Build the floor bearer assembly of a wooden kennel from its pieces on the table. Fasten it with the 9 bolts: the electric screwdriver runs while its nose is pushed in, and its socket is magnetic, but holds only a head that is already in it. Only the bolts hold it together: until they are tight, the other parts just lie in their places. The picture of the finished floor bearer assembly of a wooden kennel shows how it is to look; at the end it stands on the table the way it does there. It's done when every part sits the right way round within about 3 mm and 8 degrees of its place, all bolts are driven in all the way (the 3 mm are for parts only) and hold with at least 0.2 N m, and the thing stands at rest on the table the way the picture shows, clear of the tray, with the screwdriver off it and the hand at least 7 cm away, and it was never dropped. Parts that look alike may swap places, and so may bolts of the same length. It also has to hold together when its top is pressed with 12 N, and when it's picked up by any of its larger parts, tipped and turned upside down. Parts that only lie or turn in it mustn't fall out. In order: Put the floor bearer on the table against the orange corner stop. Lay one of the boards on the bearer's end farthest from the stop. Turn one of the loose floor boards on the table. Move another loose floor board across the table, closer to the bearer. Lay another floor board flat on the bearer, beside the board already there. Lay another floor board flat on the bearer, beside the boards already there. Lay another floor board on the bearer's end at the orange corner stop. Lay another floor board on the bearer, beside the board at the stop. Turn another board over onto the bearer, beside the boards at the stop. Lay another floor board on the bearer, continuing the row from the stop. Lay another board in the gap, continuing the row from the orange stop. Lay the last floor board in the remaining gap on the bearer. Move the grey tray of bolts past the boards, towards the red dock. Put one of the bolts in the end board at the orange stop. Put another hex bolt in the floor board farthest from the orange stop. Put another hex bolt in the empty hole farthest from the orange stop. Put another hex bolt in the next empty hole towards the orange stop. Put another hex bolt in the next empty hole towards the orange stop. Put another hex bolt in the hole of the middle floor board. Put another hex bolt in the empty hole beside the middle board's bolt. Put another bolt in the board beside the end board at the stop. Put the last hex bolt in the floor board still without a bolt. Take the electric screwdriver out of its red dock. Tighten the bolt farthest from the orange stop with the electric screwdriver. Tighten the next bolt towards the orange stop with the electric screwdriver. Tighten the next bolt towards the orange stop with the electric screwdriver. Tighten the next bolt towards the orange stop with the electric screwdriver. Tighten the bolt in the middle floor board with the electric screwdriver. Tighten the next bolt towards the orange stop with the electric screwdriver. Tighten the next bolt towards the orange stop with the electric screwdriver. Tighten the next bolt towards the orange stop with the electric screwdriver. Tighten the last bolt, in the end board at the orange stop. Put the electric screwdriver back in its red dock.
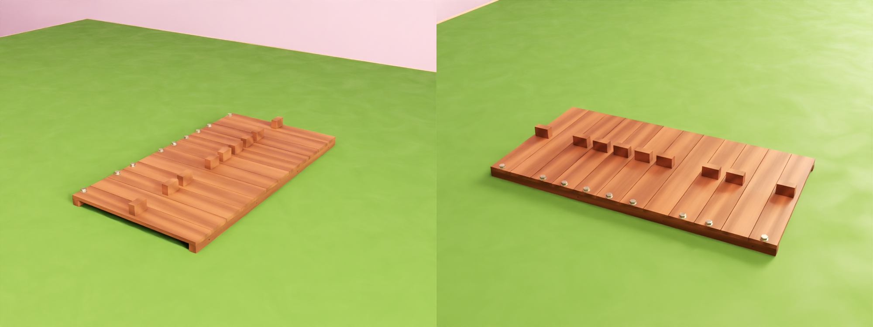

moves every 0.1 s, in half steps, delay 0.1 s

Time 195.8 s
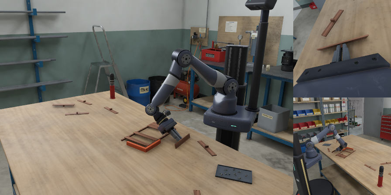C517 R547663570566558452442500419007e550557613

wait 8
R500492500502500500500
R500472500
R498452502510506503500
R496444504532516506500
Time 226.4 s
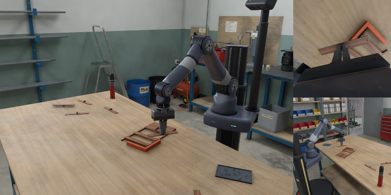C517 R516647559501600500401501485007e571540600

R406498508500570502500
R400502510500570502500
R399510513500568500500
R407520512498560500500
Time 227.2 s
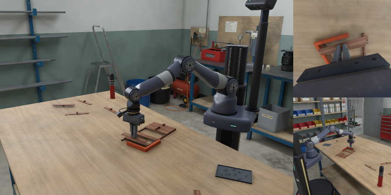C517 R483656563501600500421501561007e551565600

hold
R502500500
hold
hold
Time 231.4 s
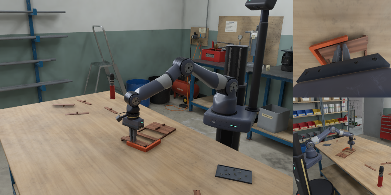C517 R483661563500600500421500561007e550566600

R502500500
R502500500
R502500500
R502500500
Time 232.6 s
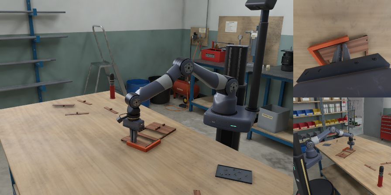C517 R483662563499600500421499561007e550567599

hold
hold
R502500500
R502502500
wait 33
R502502500500500500507
hold
hold
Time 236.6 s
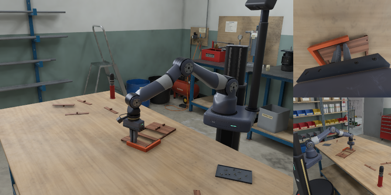C517 R483663563499600500421499561014e550567599

hold
R502496502
R502494502
R500490502
R500486502
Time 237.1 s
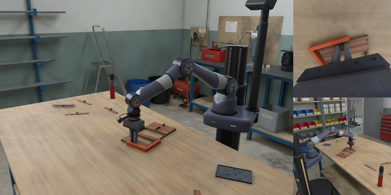C517 R483662563499600500421499561014e551566599

R500480504
R500474504
R500474502
R500480500
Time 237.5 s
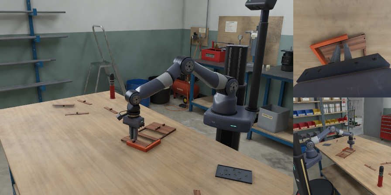C517 R483657563499600500421499561014e551564600

R500488500
R500492502
hold
hold
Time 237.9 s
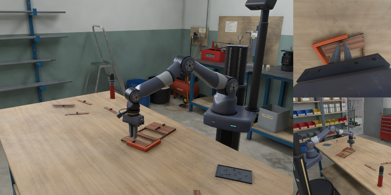C517 R483656563499600500421499561014e552563600

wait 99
R504488498498502500500
R505468492496506500500
R514458473494516502517
R531466446490528505500
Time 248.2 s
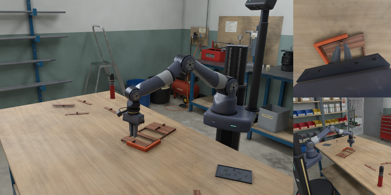C517 R483651562499600498423500564014e554560600

R541478425488538503500
R547484415484544503500
R550490411480548501500
R550494411480552497500
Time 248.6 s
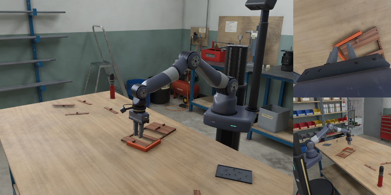C517 R492647545494599489445506584031e561555594

R550496409478554495500
R552498406476556494500
R552498408475556490500
R554498406473558488500
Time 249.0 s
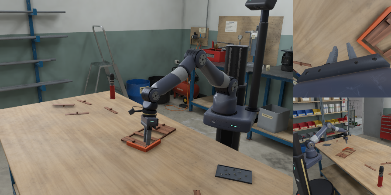C517 R503647524491597476484522596031e567554588

R556496406473558484500
R554494408473558480500
R554496408470558476500
R556500408470556474500
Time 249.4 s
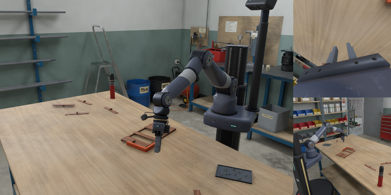C517 R515646503490592462530540587031e573555581

R556498408472556470500
R554492408474554468500
R550492409474550466500
R550492405474550464500
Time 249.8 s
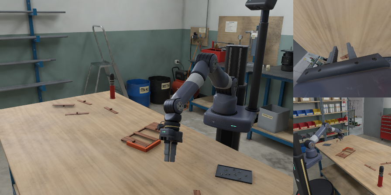C517 R527646482491585448571542556031e577559574

R550496407478546463500
R554498408477544461500
R552502412477540461500
R550506411479538461500
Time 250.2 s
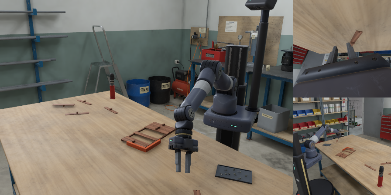C517 R538646462494577436595525521031e582569566

R545516419484532465500
R536528438486526471500
R521534461491518481500
R509534485495508492500
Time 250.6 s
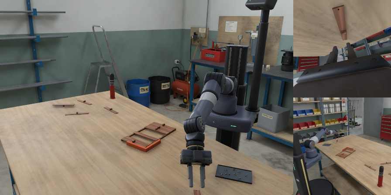C517 R547651446497571429600502497031e585584559

R502522498
R500508502
hold
hold
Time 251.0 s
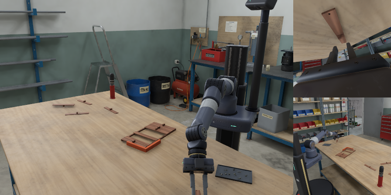C517 R548655444496570429600500495031e585586559

hold
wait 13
R500502502
R502510500
R504516500
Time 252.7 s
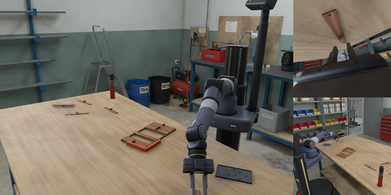C517 R548656444496570429600500495031e585587558

R504518500
R502516502
R502514502
R500512500500500500494
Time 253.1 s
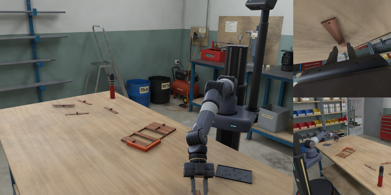C517 R548660444496570429600500495031e585590558

R500508500
R500506502500500500496
R500504502
hold
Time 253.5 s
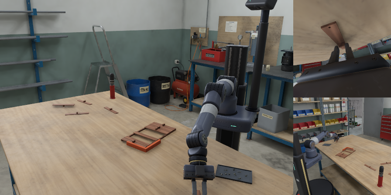C517 R548662444496570429600500495022e585592558

R500500502
R500500502498500500494
hold
R500498502500500500494
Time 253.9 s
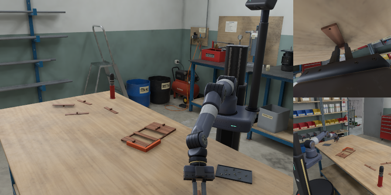C517 R548663444496570428600500495018e585592558

hold
R500498502500500500494
hold
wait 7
R500486502
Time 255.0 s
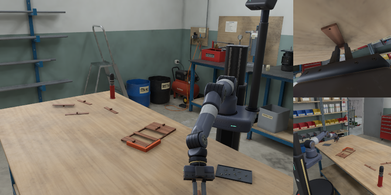C517 R548663444496570428600500495017e585592558

R498466502
R495444510504498500500
R488430525508494501500
R479432545510490503500
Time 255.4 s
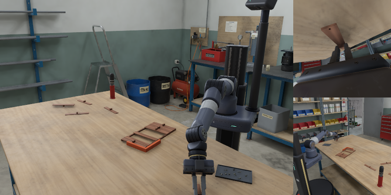C517 R547652446497572430600501497017e584584559

R470448568512488505500
R463470583514486503500
R460484591514484503500
R460494593514484503500
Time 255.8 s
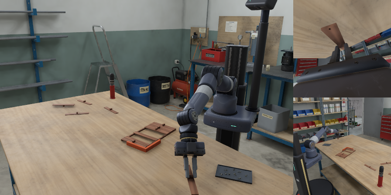C517 R539645462502578438600504508017e580569567

R464498595512482501500
R464500595512480499500
R460498595512480499500
R460500595510480499500
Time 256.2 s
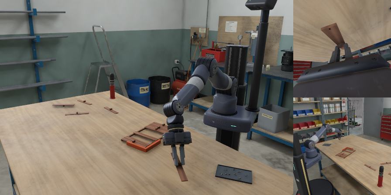C517 R531644483510583445597503522017e574561576

R460502597508480497500
R462500597506478496500
R464498593506478496500
R464498591504478494500
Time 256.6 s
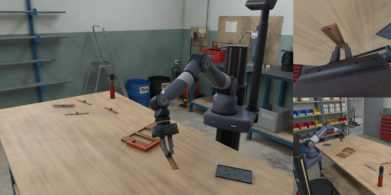C517 R523645504520585452593499538017e566558585

R462496591502476494500
R460498593500476494500
R460500593498478494500
R460502591495478492500
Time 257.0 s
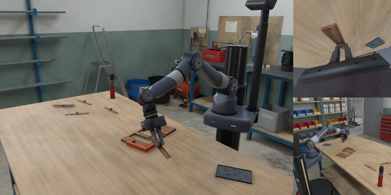C517 R514644524532584456585496553017e558559594

R458500591495478492500
R458500595493480492500
R464500595491480493500
R464498593490482493500
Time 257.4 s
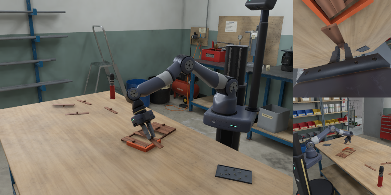C517 R505645544544579457575494566017e549565603

R460498593490482493500
R460502589490484493500
R461508585488484495500
R469520572488486495500
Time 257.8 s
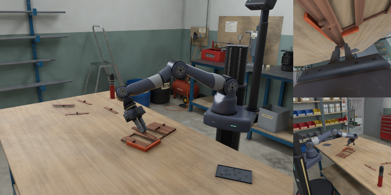C517 R496645564553573457565497576017e541575613

R476538556490490495500
R486546533494494496500
R495538514
R500522504
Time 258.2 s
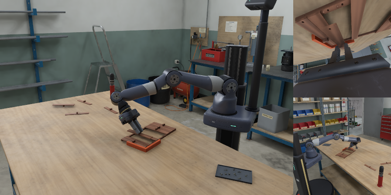C517 R492654572557569456561500579017e537588618

R502508500
hold
hold
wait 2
R502498502
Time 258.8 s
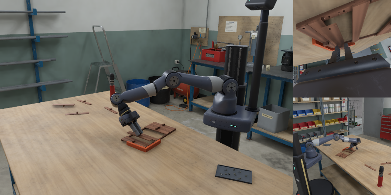C517 R492655572557569456561500579017e537588618

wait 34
R502502500
R504506502498500502500
R504510502
R502508502
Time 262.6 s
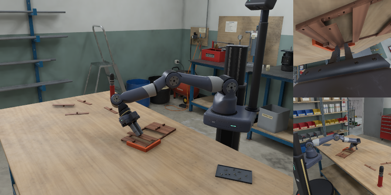C517 R492656572557569455561501579017e537588618

R502508500500500502500
R504508500
R504506502
R502504502498500502500
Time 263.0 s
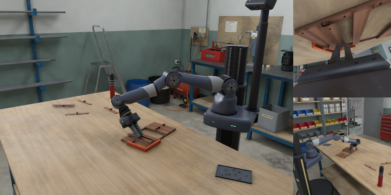C517 R493659572556570455561501579017e537588618

hold
R502500500500500500500
hold
R502500502
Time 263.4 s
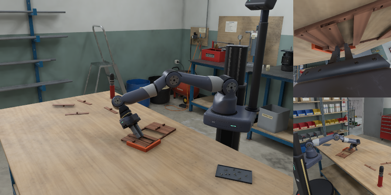C517 R493659572556570455561502579017e537588618

R502500502
R502502502
R502502500
hold
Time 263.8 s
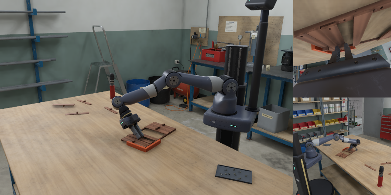C517 R493660572556570455561502579017e536588618

R502500500
R502502500
hold
R502502500
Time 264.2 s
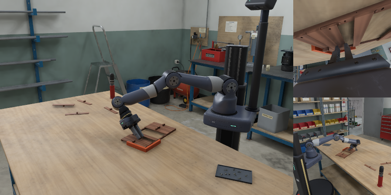C517 R493660572556569455561502579017e536589618

hold
R502502500
hold
hold
R502504500
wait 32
R502502500500500500515
R502502500500500500507
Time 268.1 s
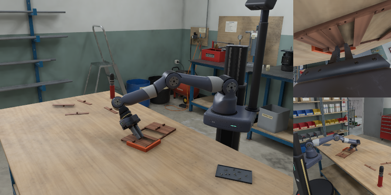C517 R493661572556569455561502579017e536589618

hold
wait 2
R502498500
R502494500
R500486500
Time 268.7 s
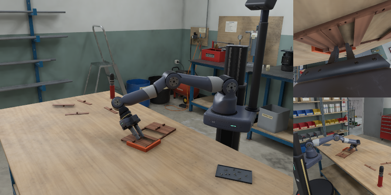C517 R493661572556569455561501579024e536589618

R500478500
R502474500
R502474500
R502480502
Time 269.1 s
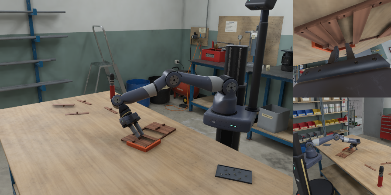C517 R493656572556569455561502579024e537586618

R502486502
hold
R502496500
hold
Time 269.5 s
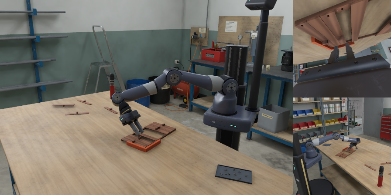C517 R493654572556569455561502579024e537585618

hold
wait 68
B499497500
B496492500
B492485500
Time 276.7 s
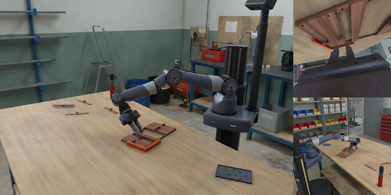C517 R492654573556570455561502579024e536585619

B489478500
B486471500
B482464500
B479459501
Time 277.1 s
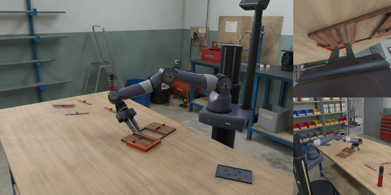C517 R484654584556570455561502579024e529585631

B477454501
B475450500
B474446500
B472443501
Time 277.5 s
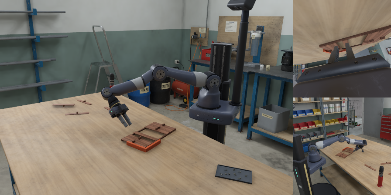C517 R470654605556570455561502579024e515585651

B470440501
B469438500
B469436500
B469438500
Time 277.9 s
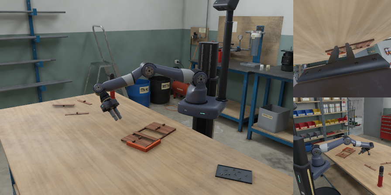C517 R453654629556569455561502579024e498585675

B469437501
B469438501
B470441500
B473445500
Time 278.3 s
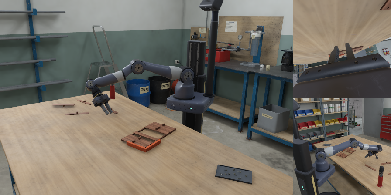C517 R436654654556569455561502579024e481585700

B475448500
B476452500
B478457501
B481462501
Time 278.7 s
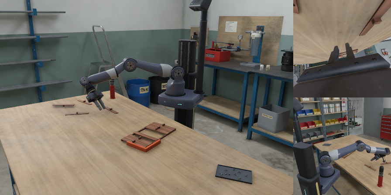C517 R423654674556569455561502579024e467585720

B484468500
B488475500
B491481500
B494488500
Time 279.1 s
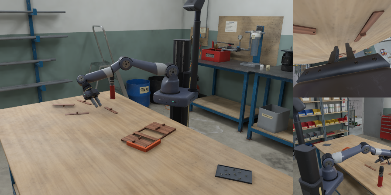C517 R415654684556569455561502579024e460584731

hold
hold
hold
hold
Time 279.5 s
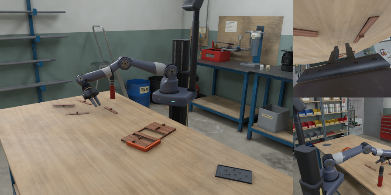C517 R415654685556569455561502579024e459585732

hold
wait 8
R500496502
R493482509500500504500
R481470517503500510515
